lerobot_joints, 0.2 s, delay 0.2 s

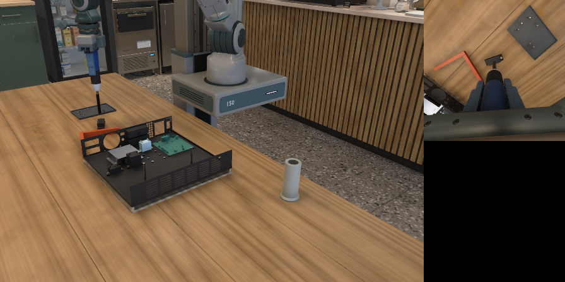R joints 63 37 -63 109 39 59 -14, -98 -440 964, 0 0 -100, -78 63 0, 32. Torso joints 500. Base. Camera 1146 -868 1304, -72 54 -43, 59 81 0
{"j1.pos": 62.9, "j2.pos": 36.8, "j3.pos": -62.9, "j4.pos": 109.2, "j5.pos": 38.8, "j6.pos": 58.8, "j7.pos": -14.2, "grip.pos": 30, "t1.pos": 500.1, "forward.pos": 0.0, "left.pos": 0.0, "turn_left.pos": 0.0}

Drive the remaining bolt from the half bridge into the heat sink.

{"j1.pos": 63.4, "j2.pos": 37.4, "j3.pos": -62.3, "j4.pos": 109.6, "j5.pos": 39.5, "j6.pos": 57.9, "j7.pos": -14.5, "grip.pos": 0, "t1.pos": 500.3, "forward.pos": 0.0, "left.pos": -0.1, "turn_left.pos": 0.0}
